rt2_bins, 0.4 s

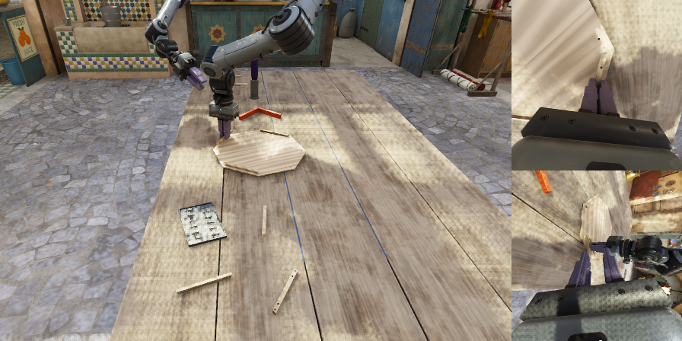R 225 -177 178, 0 87 -50, 0 50 87, 26. L 297 5 42, 0 0 -100, 25 -97 0, 8. Base. Camera 1108 771 595, -67 -51 -54, -61 79 1

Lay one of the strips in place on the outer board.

0 128 128 128 128 128 128 185 129 126 126 129 129 126 255 128 128 128
